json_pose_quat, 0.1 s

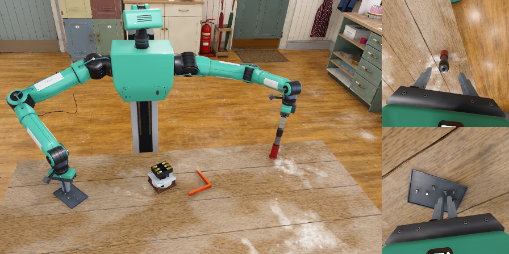R 532 -401 33, 0 0 -100, -31 -95 0, 10. L 381 730 246, 0 0 -100, -84 54 0, 70. Base. Camera 1636 -33 1166, -80 16 -58, 16 99 5
{"right": {"position": [0.532, -0.401, 0.033], "rotation": [0.001, 0.987, -0.158, 0.000], "gripper": 0.010}, "left": {"position": [0.381, 0.730, 0.246], "rotation": [0.002, 0.481, -0.877, 0.001], "gripper": 0.070}, "base": [0.000, 0.000, 0.000]}

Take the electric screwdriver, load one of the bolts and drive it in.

{"right": {"position": [0.534, -0.402, 0.029]}, "left": {"position": [0.383, 0.730, 0.240]}}
